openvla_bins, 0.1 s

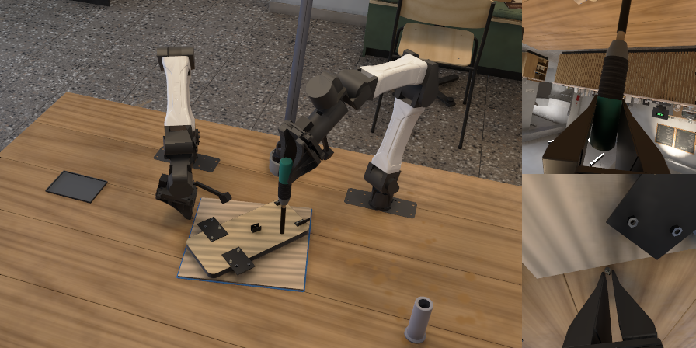R -195 112 1631, -21 73 65, -14 64 -76, 9. L 58 5 1334, -67 73 -9, 63 50 -59, 30. Camera 1150, 1 -77 -64

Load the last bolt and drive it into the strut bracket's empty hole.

128 128 128 128 128 128 16 128 128 128 128 128 128 67
